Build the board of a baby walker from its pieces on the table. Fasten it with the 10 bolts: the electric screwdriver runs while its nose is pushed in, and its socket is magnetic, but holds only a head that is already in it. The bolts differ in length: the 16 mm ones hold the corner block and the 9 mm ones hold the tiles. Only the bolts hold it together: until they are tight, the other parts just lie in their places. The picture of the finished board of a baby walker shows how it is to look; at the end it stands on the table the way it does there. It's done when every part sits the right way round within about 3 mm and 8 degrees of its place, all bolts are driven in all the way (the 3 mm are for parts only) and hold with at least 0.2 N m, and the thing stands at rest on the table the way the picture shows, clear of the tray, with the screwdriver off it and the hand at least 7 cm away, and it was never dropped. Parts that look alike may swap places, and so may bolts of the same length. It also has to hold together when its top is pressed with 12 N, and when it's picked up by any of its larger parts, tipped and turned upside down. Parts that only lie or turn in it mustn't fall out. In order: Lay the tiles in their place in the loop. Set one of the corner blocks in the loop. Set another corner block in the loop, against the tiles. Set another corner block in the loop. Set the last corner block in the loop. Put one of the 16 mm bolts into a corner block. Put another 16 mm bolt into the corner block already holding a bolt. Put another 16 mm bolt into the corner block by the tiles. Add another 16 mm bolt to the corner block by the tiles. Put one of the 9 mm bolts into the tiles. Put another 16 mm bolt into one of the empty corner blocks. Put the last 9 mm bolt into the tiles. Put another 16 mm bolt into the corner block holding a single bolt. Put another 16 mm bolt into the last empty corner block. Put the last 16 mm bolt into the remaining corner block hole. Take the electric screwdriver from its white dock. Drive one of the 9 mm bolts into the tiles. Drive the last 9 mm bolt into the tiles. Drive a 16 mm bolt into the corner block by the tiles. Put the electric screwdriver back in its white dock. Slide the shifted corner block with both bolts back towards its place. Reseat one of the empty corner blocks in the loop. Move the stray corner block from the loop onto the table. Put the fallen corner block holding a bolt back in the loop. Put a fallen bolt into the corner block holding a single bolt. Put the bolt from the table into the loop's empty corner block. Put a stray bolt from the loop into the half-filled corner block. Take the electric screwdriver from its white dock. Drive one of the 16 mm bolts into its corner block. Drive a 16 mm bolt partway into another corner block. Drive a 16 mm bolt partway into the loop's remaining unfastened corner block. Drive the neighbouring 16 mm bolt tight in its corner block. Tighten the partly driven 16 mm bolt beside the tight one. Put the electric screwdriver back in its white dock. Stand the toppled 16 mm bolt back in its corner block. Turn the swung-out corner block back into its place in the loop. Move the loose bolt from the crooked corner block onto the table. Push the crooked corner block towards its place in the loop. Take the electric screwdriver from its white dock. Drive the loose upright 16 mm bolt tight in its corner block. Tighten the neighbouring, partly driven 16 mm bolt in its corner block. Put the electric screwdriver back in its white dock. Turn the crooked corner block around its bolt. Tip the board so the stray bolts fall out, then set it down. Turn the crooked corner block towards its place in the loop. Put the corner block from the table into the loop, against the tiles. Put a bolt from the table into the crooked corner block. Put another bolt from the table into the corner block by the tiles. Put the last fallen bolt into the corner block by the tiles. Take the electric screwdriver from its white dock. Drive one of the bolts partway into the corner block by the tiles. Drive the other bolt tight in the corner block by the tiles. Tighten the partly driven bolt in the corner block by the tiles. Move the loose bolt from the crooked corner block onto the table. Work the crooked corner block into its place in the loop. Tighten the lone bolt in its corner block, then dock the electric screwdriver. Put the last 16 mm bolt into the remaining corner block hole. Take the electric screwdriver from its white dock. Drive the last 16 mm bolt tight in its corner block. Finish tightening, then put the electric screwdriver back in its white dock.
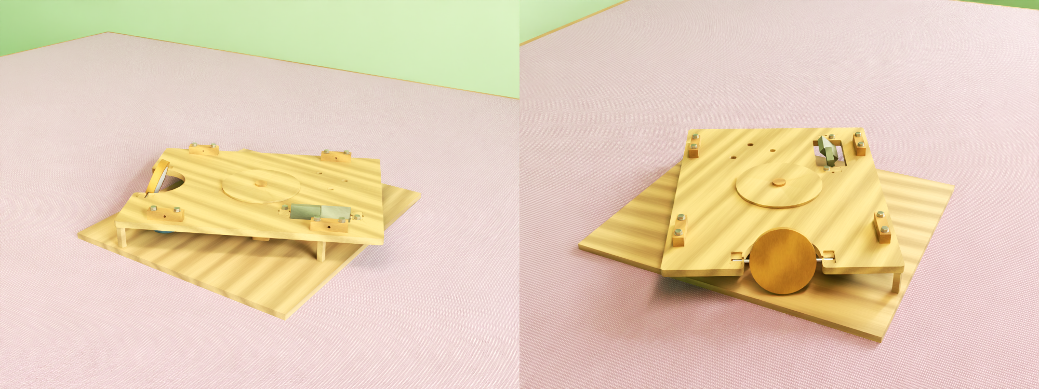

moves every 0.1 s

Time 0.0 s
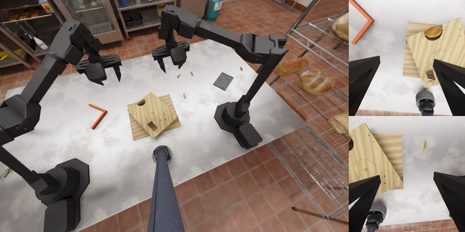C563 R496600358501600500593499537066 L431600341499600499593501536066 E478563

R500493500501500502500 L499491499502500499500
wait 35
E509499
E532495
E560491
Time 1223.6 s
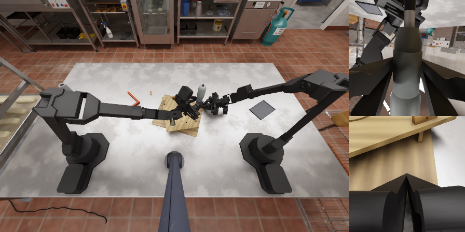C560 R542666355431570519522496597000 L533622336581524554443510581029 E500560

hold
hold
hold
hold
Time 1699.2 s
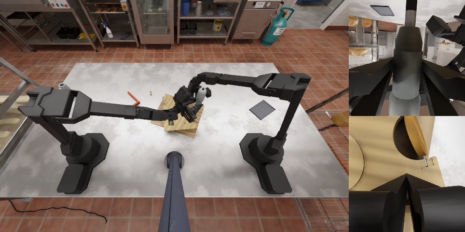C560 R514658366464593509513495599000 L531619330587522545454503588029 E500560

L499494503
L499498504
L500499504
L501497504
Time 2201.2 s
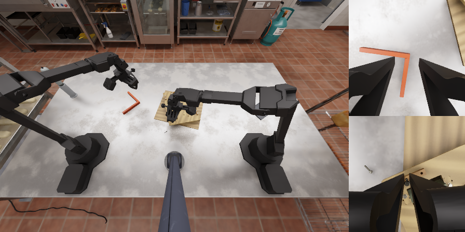C560 R488653329474596506512497599006 L440634370513598516578500438030 E500560

hold
hold
hold
hold
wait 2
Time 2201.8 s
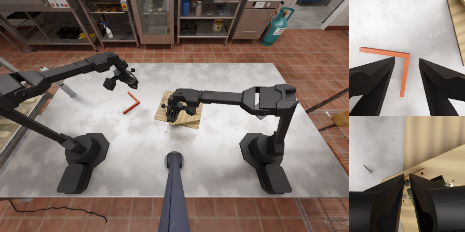C560 R489653329475597506512497599006 L440634369513598516578500438030 E500560

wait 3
R498497500
hold
R498498499
R497498499
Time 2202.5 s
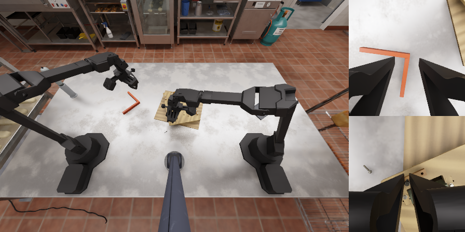C560 R489654329475597506512497599006 L440634369513598516578500438030 E500560

R497499499
R497500499
R497499499
hold
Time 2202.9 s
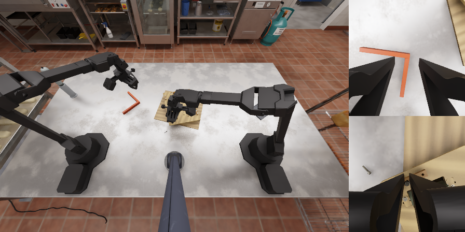C560 R488655329475597506512497599006 L440634369513598516578500438030 E500560

R498497499
hold
hold
hold
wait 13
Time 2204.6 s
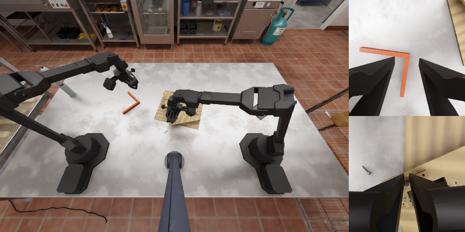C560 R488655329475597506512497599006 L440634369513598516578500438030 E500560

hold
hold
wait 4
R498496500500500501514
R498492500500500502505
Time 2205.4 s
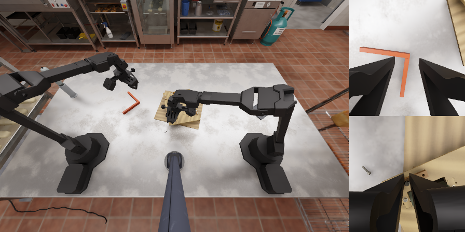C560 R488655329475597506512497599007 L440634369513598516578500438030 E500560

R497487502501500503500
R496484502
hold
R496478503502500504500 L502492501503502499500
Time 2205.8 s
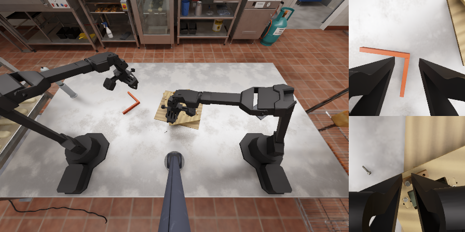C560 R488655329475597506512497599011 L440634369513598516578500438030 E500560

R495468503502500505500 L504495501502504500500
R496458506502501506500 L507496500502508501500
R500448510502502506500 L511497498503513501500
R510447520502506505500 L515498496503517502500
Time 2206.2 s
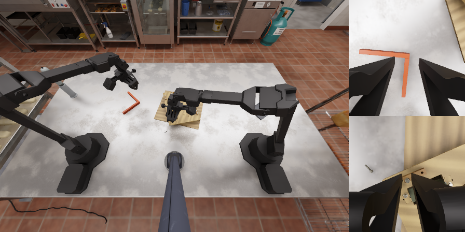C560 R489651329475597506513497599011 L440634369513598516574501432030 E500560

R523454531501509503519 L517497495504521502500
R534461541501513503500 L518498494504523502500
R543468546501514502500 L518498494504524502500
R548473546501515502500 L518499494504523502500
